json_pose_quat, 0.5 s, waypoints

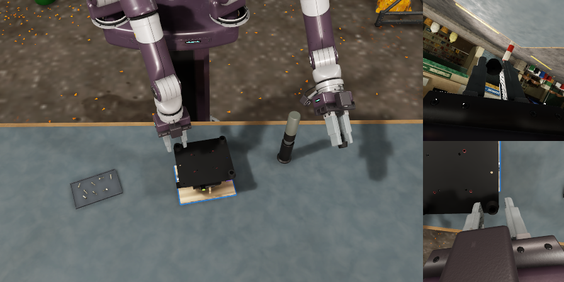R 454 19 152, 7 4 -100, 32 -95 -1, 36. L 553 454 291, 87 15 -46, -31 91 -29, 25. Base. Camera 1145 117 1101, -59 1 -81, 2 100 -1
{"right": {"position": [0.454, 0.019, 0.152], "rotation": [0.012, -0.986, -0.160, -0.038], "gripper": 0.036}, "left": {"position": [0.553, 0.454, 0.291], "rotation": [0.517, -0.211, 0.829, -0.042], "gripper": 0.025}, "base": [0.000, 0.000, 0.000]}

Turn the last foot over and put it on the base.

{"right": {"position": [0.534, 0.004, 0.189], "rotation": [0.072, -0.956, -0.105, -0.263], "gripper": 0.040}, "left": {"position": [0.564, 0.351, 0.303], "rotation": [0.518, -0.169, 0.813, -0.204], "gripper": 0.022}}
